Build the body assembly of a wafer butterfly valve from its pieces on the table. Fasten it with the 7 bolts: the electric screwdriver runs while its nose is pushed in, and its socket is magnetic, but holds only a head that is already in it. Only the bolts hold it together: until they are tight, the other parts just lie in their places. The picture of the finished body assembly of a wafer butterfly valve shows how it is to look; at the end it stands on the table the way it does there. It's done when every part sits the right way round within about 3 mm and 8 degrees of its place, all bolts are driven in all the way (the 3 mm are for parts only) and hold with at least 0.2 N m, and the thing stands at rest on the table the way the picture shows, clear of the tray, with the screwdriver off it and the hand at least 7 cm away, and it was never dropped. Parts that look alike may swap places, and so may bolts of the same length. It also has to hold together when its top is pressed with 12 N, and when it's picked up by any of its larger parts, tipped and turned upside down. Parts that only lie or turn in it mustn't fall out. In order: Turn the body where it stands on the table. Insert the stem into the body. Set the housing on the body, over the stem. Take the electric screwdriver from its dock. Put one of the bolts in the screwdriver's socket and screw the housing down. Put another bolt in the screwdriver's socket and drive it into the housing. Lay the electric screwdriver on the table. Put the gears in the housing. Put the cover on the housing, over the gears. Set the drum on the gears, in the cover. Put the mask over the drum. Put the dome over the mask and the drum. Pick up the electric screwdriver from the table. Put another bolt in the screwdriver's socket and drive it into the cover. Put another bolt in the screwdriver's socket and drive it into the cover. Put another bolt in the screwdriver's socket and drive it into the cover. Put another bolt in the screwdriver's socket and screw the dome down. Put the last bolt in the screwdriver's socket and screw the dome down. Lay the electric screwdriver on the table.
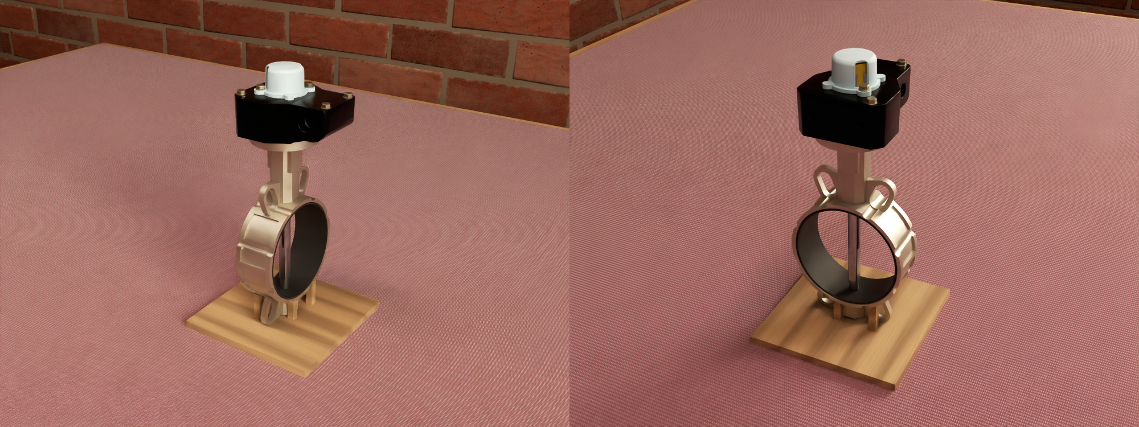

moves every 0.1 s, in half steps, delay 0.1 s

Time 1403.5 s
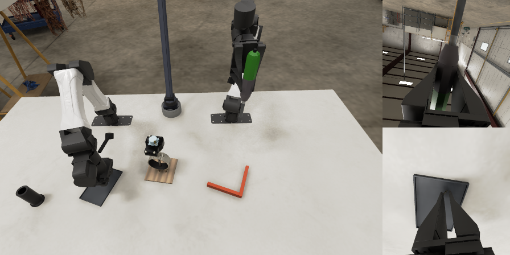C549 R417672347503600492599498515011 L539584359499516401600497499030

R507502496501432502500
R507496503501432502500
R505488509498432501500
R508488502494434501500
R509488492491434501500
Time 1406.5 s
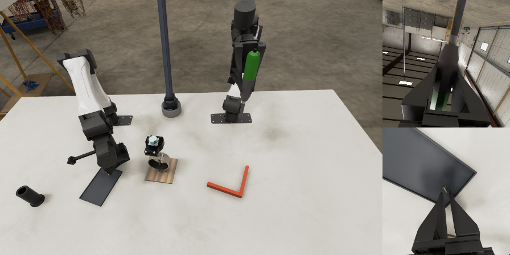C549 R419670346505600493448509585011 L539584359499516401600497499030

hold
hold
R509494499
R504496500496492498500
R499498498498496501500
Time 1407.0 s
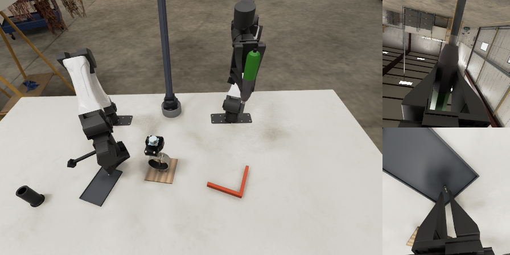C549 R419670346505600493439509579011 L539584359499516401600497499030

R497498499498498501500
hold
hold
hold
hold
hold
hold
hold
hold
hold
hold
hold
hold
hold
L499440498
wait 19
R502496496495494499500
R506496494493488497500
R510498497492482498500
R512500500495478499500
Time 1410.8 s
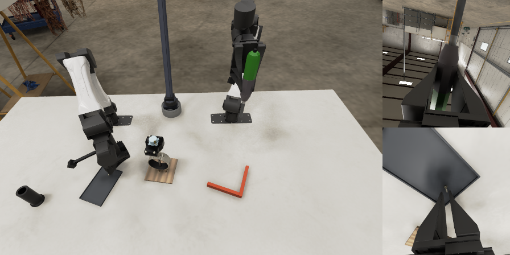C549 R419670346505600493438509578011 L539584359499516401600497499030

R513502502495478499500
R510504501495480499500
R509518504498484501500
R506530506503488501500
R506530506
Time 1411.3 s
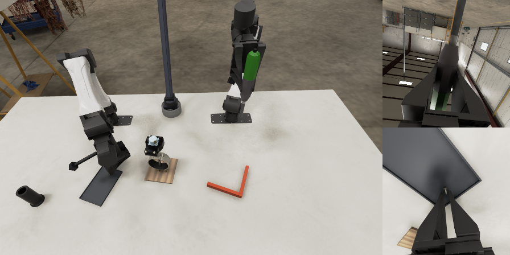C549 R419672347505600493431508572011 L539584359499516401600497499030

hold
R506526506
R505520504
R503510501501498502500
R502504499500500500500
R502502499
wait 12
R503502501
R501502502502500499500
R502502503
R500504504502500499496
hold
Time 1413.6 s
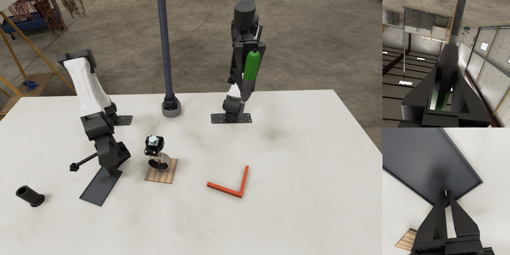C549 R419673347505600493431508572011 L539584359499516401600497499030

hold
R502504503502500499497
hold
hold
hold
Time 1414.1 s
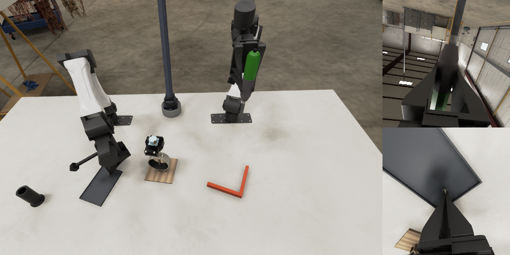C549 R419673347504600493431508572001 L539584359499516401600497499030

hold
R504504502502500499504
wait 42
L499438498
R502502499 L486426492472506507500
R501498497499500498500 L470414485470516504500
L452418470471524499500
R502494496 L433424458474534492500
R502478499 L415434444477540488500
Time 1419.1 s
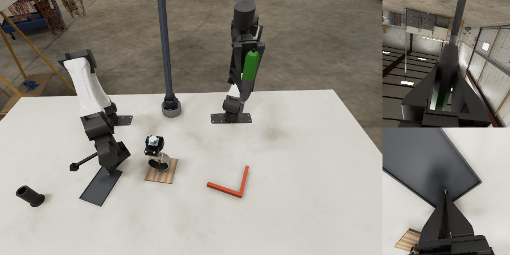C549 R419673347504600493431508572002 L537584358496517402600496496030

R500456500497500499500 L401444436479546485500
R497434502497508499500 L392450436480548482500
R491414501495518496500 L389452438478550483500
R493402500492530491500 L386450442475552482500
R491404505492540486500 L388446448473552486500
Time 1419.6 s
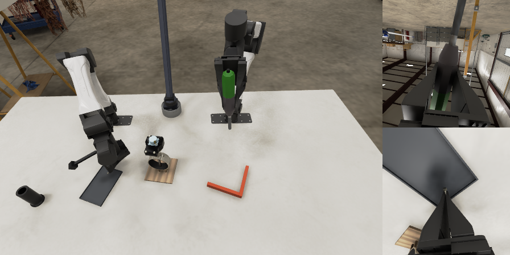C549 R419669347504600494432507573002 L523591348477527406595484473030

R488416512492548484500 L389440454469552488500
R483428515494554482500 L387440458468554489500
R481436516494558482500 L384440466466556490500
R481440516493560481500 L386440473467556492500
R483444515492560479500 L385436480464558494500
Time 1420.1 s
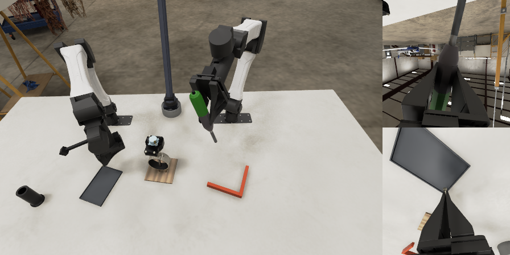C549 R417657348508599487450516585002 L506598342457536417580473447030

R486446515491560477500 L387432486463558496500
R491450508489554478500 L399424491461552500500
R496456500488546479500 L411418495461546505500
R499458494486540480500 L424414497460540507500
R501462490485538479500 L429410498461538509500
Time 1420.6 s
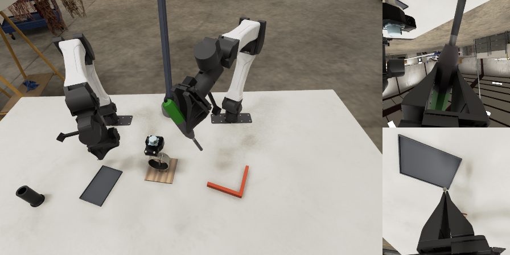C549 R415650350512597480477523595002 L491604341439541432559465427030

R497470499488540479500 L425410503460540510500
R492478514492546479500 L415410509457546510500
R491478520493550476500 L407410520455552511500
R490478522494554474500 L405408529455556511500
R491476524493556472500 L408404537453558512500
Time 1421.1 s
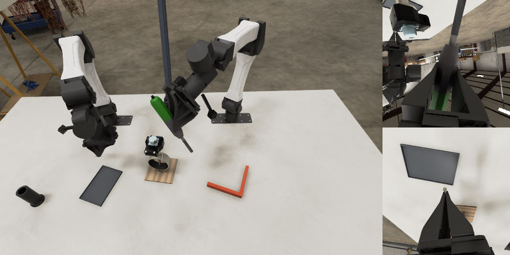C549 R414646351515595473499528596002 L482604344428540443541459419030

R494474522491556470500 L413398545450560514500
R495472519491556470500 L422380556446560518500
R496472521492556467500 L433366571443560522500
R496474521492556467500 L442392582451560520500
R497474523494556466500 L452424591462560514500
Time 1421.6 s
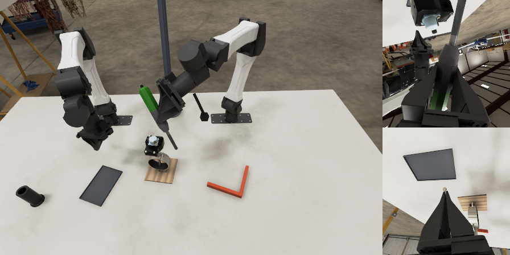C549 R412641354519591464530530591002 L471603353415538463515449415030

R498474524494554466500 L459426599463560515500
R499474526493554465500 L464422603462560518500
R499474526492552463500 L466424607463562520500
R500474528492552463500 L470426609462562523500
R502472527493550460500 L475428615465562523500
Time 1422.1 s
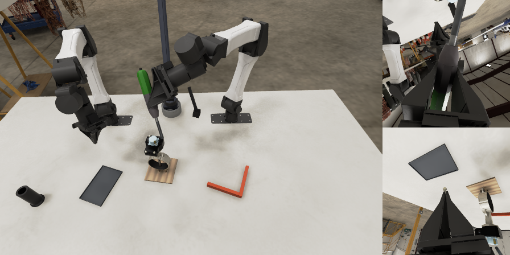C549 R411635358522586454558527577002 L464599366407533485491440421030

R504472526493550460500 L482432618465562523500
R505472527493548460500 L490432620468562524500
R506474529493546460500 L496432619469560526500
R506476526492540463500 L504436612471556526500
R505478525491536466500 L508440603474550527500
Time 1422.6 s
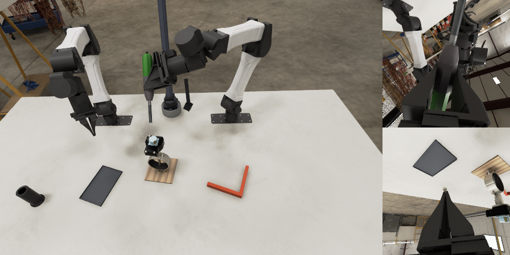C549 R410629363524578443580518558002 L461594383404527510473431433030

R507482519491528470500 L508446588478542525500
R505488513495524475500 L509450574479534524500
R505492509495518480500 L509452558483528522500
R503496505 L509456546483522519500
L507458535485518518500
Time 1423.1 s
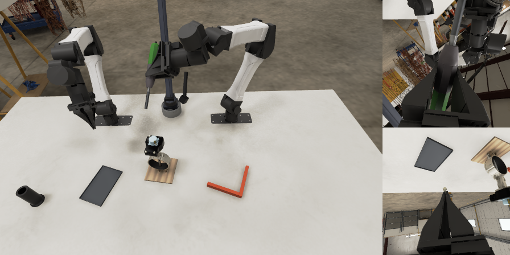C549 R410625368525572435589508544002 L462591395407523527465425444030

R503500501
R503502498499504494500
hold
hold
hold
hold
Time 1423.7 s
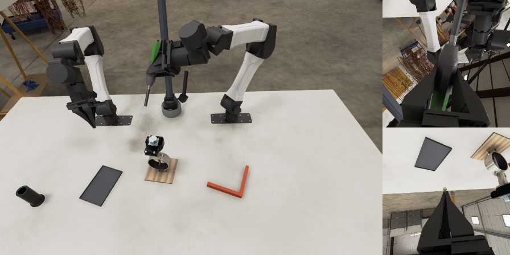C549 R410625368525571434591506541002 L463590397407523530464424446030

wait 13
L503460521
hold
hold
hold
hold
L503460521
hold
hold
hold
hold
hold
hold
hold
hold
hold
hold
hold
R506502499500502496500
R516498504506498490500
R531498509512496486500
R545500508521498476500
R555504507528500469500
R565504503534502463500
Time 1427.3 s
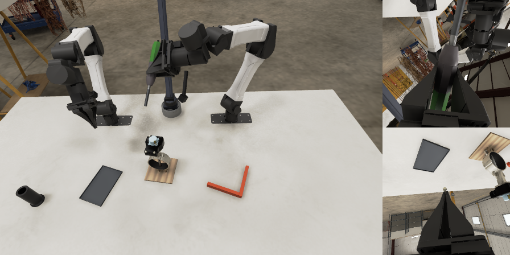C549 R412626368528572436591501542002 L462590397407523530464424446030

R570504505539504460500
R574506507543506458500
R575504509544506457500
R573500513547508458500
R573498513547508458500
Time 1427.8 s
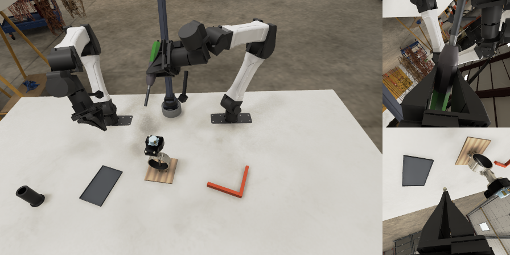C549 R422629367540577451590477537002 L462590397407523530464424446030

R571494514548510460500
R571492514549510461500
R569488515551510460500
R568486513552512462500
R567482514553512464500
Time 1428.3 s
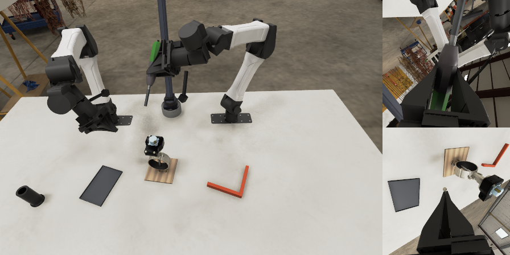C549 R431631367553579468585452523002 L462590397407523530464424446030

R565480515553512464500
R565476515554512465500
R561472512554512465500
R560470511555512467500
R559466509555514467500
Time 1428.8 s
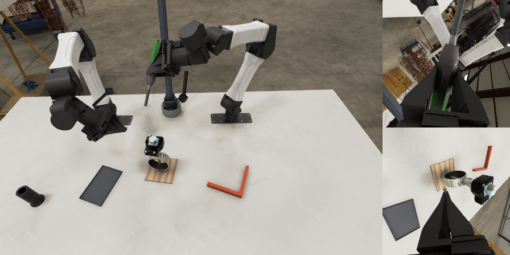C549 R440631368564575485576435501002 L462590397407523530464424446030

R557464510556514469500
R557462510556514469500
R555458509557512471500
R552456506557512471500
R552452506560512471500
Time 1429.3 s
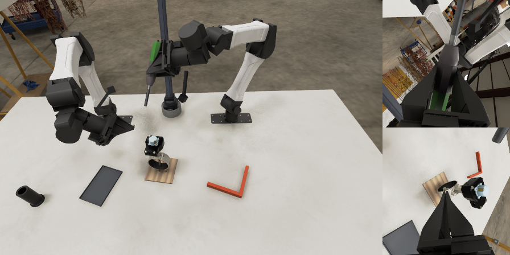C549 R447628369573568499566428479002 L462590397407523530464424446030

R551448507560512471500
R549446512557512475500
R545442517554510477500
R537442531546508480500
R530442543539506484500
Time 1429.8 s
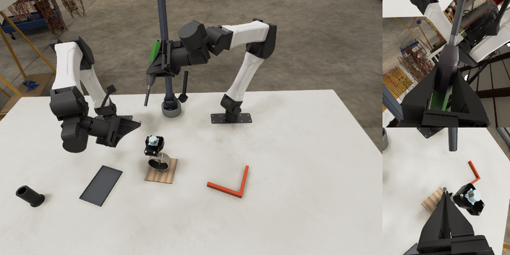C549 R455623369582555512554431452002 L462591397407523530464424446030

R522446545
R516450546
R511454545512500493500
R506464538
R504474530509500495500
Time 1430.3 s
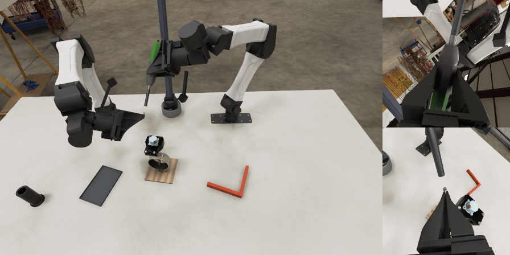C549 R459616374586549517549435442002 L463591397407523530464424446030

R503484521507500496500
R502492511503500498500
R502496503501500497500
R501496502499500498500
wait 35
R503494505
R505490513501496495500
R507486519501492495500
R507482519500492493500
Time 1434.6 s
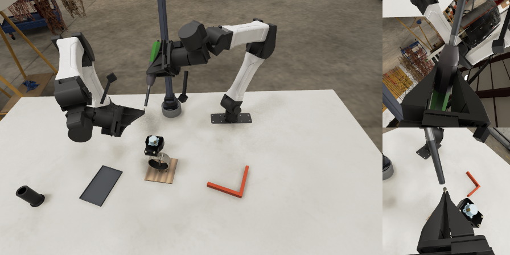C549 R459614375586548517548435441002 L463591397408523531464424446030

R507478519
R506476518
R508476516
R506476515499494494500
R506474515
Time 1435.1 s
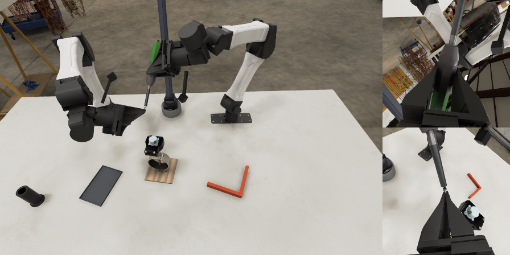C549 R460613377586548519549435441002 L463591397408523531463424446030

R505472516499494491500
R504470514499494491500
hold
hold
R504474511
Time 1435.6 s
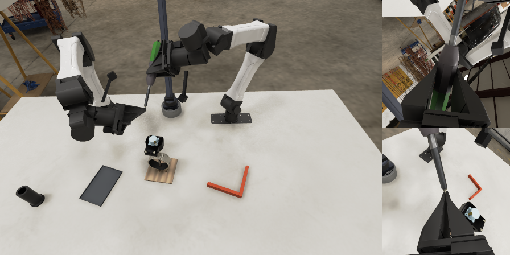C549 R460613378586547520549436441002 L463591398408523531463424447030

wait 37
R505480509 L502460511489506516500
R505486504501498495500 L499458498489502516500
R506490506 L497460490488498514500
R507490512506498494500 L496466486488496512500
R510490517508496493500 L495468484488494512500
hold
R509490518506496494500
R507490519503498498500
R506490518500502500500
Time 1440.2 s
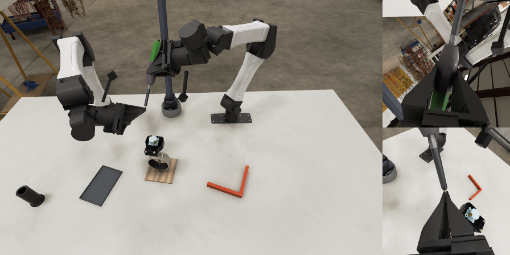C549 R460613378586547520549436441002 L463591397407523530464424446030

R506490518498504504500
R504488519495508508500 L496468489
R503486517492510510500
R503486517492510510500
R502484520494508506500
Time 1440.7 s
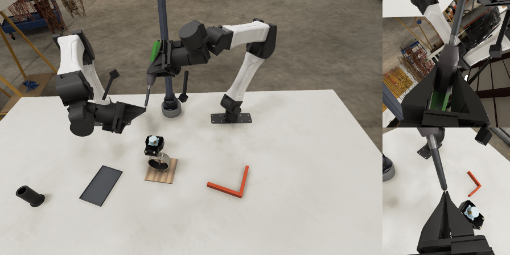C549 R460612378585551515549436441002 L463591397407523530464424446030

R502482520495504503500
R503482521
R504482523 L495470484488496512500
R505478527503496493500 L495476480489492509500
R507474531 L496482477490490506500
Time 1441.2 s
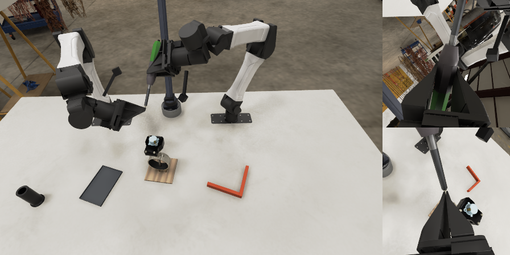C549 R460612377583555510549436441002 L463591397407523530464424446030

R506472534504494491500 L495484475
R507470535 L495486473492488507500
R507470535504492488500 L494486474492484510500
L494486474495480515500
L494484474497478518500
L494484474498474520500
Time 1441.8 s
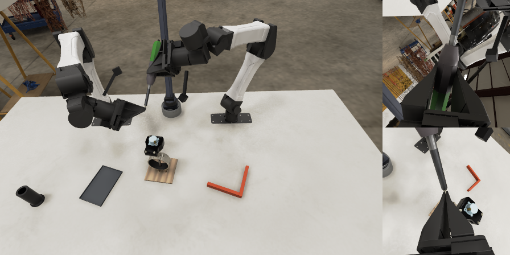C549 R460612378583555509549436441002 L463591397407522529466424446030

L493482472501472521500
L493482472503470524500
L494482471504468526500
L497482472505468527500
L497480472506468529500
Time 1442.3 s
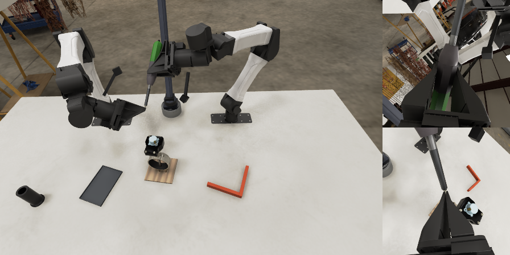C549 R460612378583555509549436441002 L463591397403513522477422441030

L500480472507466528500
L500480472507466528500
L500482472509466527500
L502482473509468527500
L502482473509468527500
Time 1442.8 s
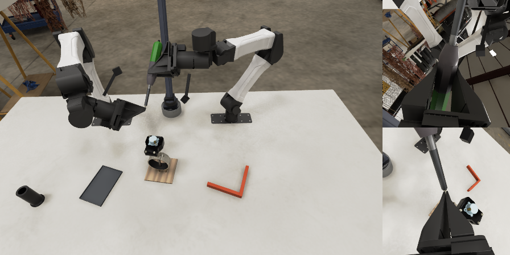C549 R460612378583555509549436441002 L463590397401501511492423437030

L505484474509470527500
L506484475510472524500
L506486475509472523500
R505474532503492489500 L507480480506476522500
R504480526502494492500 L508470486503482524500
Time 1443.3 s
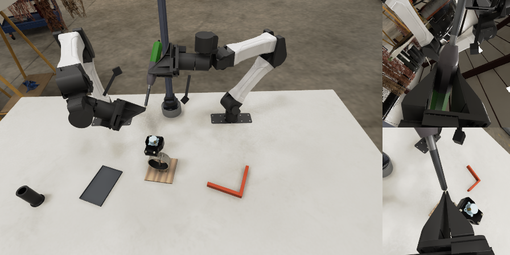C549 R460612378583555509549436441002 L463590397400491502506426433030

R502486520500496496500 L511458491500490523500
R501494513499498498500 L513444499497494525500
R502496511497500499500 L514436503493498527500
R501496509 L513436506
hold
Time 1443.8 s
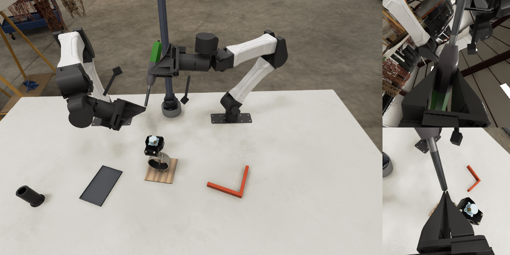C549 R460612378583556509550436441002 L463590397401487499510427432030

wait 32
R503490512501498497500 L512446497492496521500
R505480516502496492500 L510456489493492516500
R505474520504494488500 L509466483496490512500
R507470524506492487500 L507474480496488509500
R506466526505492485500 L506480478497488507500
R506464529507490484500 L507486477499488505500
R507464531 L507486477500486507500
L508488479503482512500
L509486480505480516500
L511486479505476520500
L513486478507474524500
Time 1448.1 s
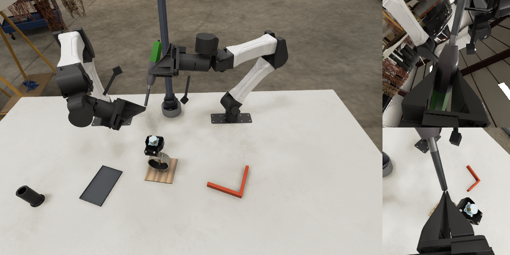C549 R460611378583555509549435442002 L463590397401486497512428432030

L514484477508472525500
L514484477511470526500
L516482476512468528500
L513486476514468527500
L511494475514468527500
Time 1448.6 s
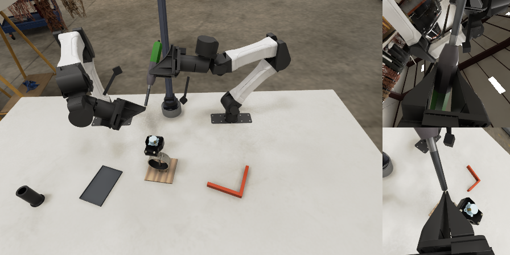C549 R460611378583555509549436441002 L463590397403478488524431432030

L511496472514468527500
L511496472511466526500
L513496471511466526500
L514496473513468525500
L515498475512470523500
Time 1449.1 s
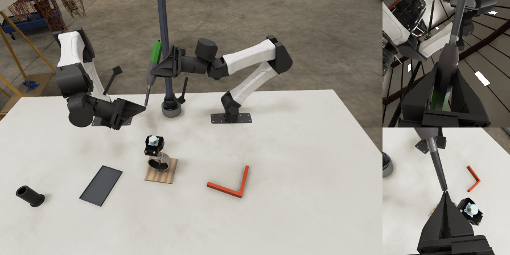C549 R460611378583555509549436441001 L464590396408468476539438432030

L514500477511472522500
L514502477510472520500
L514502477509474518500
R504470523506492487500 L515496482508480516500
R504476519503494489500 L515488486505486516500
